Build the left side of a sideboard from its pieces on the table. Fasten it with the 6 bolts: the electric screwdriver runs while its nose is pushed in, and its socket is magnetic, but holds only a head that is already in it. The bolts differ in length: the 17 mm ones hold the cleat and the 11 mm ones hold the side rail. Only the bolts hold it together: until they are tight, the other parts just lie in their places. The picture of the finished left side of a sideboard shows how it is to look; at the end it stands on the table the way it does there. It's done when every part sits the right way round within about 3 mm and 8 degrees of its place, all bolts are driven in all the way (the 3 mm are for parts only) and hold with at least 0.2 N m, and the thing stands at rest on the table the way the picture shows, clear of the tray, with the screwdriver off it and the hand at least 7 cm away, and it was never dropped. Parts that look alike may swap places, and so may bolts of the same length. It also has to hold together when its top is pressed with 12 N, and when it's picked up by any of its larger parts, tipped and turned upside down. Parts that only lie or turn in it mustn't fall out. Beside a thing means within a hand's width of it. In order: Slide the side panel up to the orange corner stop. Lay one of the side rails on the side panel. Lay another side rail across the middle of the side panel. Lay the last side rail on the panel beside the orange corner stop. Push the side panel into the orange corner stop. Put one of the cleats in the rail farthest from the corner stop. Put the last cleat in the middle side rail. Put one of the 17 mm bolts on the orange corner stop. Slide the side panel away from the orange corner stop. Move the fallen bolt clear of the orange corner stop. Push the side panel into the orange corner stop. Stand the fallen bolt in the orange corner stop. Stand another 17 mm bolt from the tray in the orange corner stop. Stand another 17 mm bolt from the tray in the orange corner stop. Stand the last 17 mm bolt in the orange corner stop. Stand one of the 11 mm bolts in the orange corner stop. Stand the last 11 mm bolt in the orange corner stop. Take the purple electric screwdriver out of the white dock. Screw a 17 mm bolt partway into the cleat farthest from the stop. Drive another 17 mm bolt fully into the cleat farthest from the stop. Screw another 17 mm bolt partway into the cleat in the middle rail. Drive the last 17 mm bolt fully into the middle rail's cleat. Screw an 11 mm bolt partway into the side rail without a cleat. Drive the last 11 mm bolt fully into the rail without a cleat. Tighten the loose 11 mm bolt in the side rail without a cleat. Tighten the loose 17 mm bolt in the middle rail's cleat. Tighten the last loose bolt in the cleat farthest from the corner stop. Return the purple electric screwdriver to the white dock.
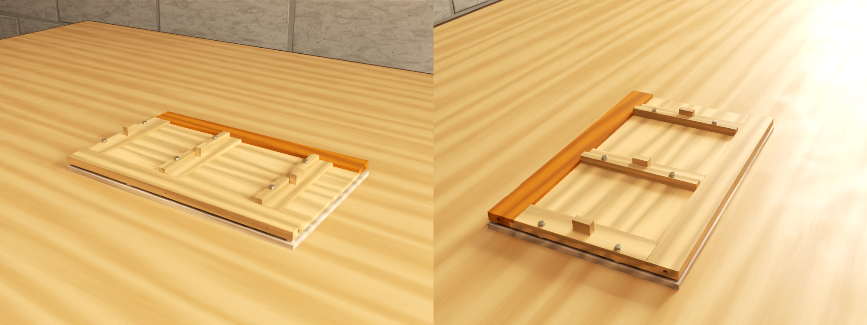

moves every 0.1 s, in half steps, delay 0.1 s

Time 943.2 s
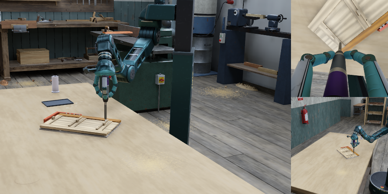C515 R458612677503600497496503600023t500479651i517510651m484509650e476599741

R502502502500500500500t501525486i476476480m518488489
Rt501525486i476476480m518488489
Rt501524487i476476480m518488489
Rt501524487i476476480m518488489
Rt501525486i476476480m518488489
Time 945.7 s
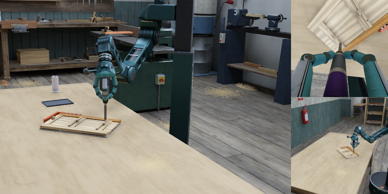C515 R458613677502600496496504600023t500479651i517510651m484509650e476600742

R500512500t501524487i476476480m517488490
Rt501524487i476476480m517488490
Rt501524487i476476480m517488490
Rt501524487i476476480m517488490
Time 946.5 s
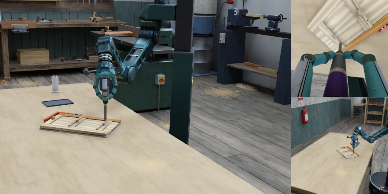C515 R458614677502600496496504600023t500479651i517510651m484509650e476600742

Rt501524487i476476480m517488490
R500512500t501524487i476476480m517488490
Rt501524487i476476480m517488490
Rt501524487i476476480m517488490
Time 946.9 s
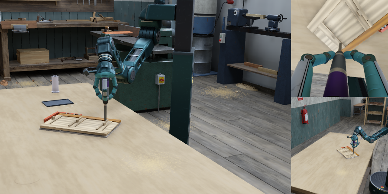C515 R458614677502600496496504600023t500479651i517510651m484509650e477600742

Rt501524487i476476480m517488490
Rt501524487i476476480m517488490
Rt501524487i476476480m517488490
Rt501524487i476475480m517488490
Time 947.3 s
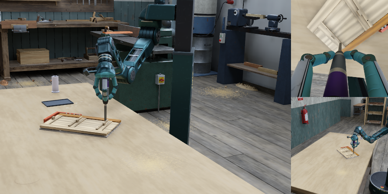C515 R458614677502600496496504600023t500479651i517510651m484509650e477600742

R500502500t501524487i476475480m517488490
R500442494t501524487i477475480m517488490
R497376488t501524487i476475480m517488490
R498382490t501525485i476475479m517488489
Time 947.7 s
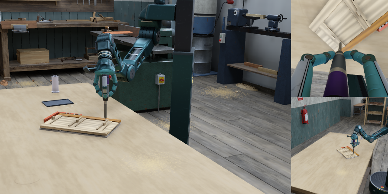C515 R458606676503600496496504600023t500479651i517510651m484509651e476598741

R500446500t501525485i476475479m517488489
Rt501525486i476475479m517488489
R498498500t501524486i476475479m517488489
Rt501524486i476475479m517488489
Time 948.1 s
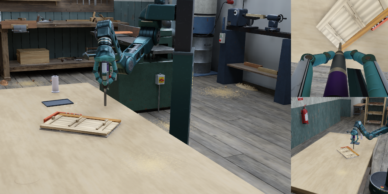C515 R458596676503600496496504600023t500479651i517510651m484509650e474587736

Rt501524486i476475479m517488489
Rt501525486i476475479m517488489
Rt501525486i476475479m517488489
Rt501524486i476475479m517488489
Rt501524486i476475479m517488489
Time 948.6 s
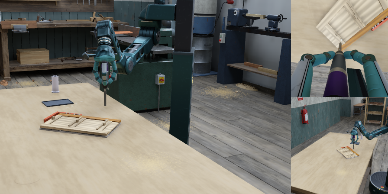C515 R458595676503600496496504600023t500479651i517510651m484509650e474587736

Rt501524486i476475479m517488489
Rt501525486i476475479m517488489
Rt501525486i476475479m517488489
Rt501524486i476475479m517488489
Rt501524487i476475479m517488490
Rt501524486i476475479m517488489
Rt501525486i476475479m517488490
Rt501525486i476475479m517488490
Rt501524486i476475479m517488489
Rt501524487i476475479m517488490
Rt501524486i476475479m517488489
Rt501525486i476475479m517488490
Rt501525486i476475479m517488490
Rt501524486i476475479m517488489
Rt501524487i476475479m517488490
Rt501524487i476475479m516488490
Rt501525486i476475479m516488490
Rt501525486i476475479m516488490
Rt501524486i476475479m516488490
Rt501524487i476475479m516488490
Rt501524487i476475479m516488490
Rt501525486i476475479m516488490
Rt501525486i476475479m516489490
Rt501524486i476475479m516489490
Rt501524487i476475479m516489490
Rt501524487i476475479m516489490
Rt501525486i476475479m516488490
Rt501525486i476475479m516488490
Rt501524486i476475479m516488490
Rt501524487i476475479m516488490
Rt502524487i476475479m516488490
Rt502524486i476475479m516488490
Rt502525486i476475479m516488490
Rt502525486i476475479m516488490
Rt502524487i476475479m516488490
R496500502t502524487i476475479m516488490
R486500505t502524487i476475479m516488490
R471504513t502524486i476475479m516488490
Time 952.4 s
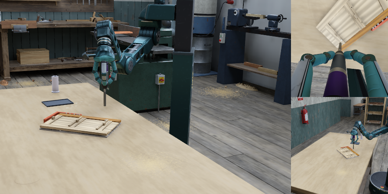C515 R457596676503600496496504600023t500479651i517510651m484509651e474587736

R453506522t502525486i476475479m516488490
R437512531502500500500t502525486i476475479m516488490
R426514540t502524487i476475479m516488490
R422516544t502524487i476475479m516488490
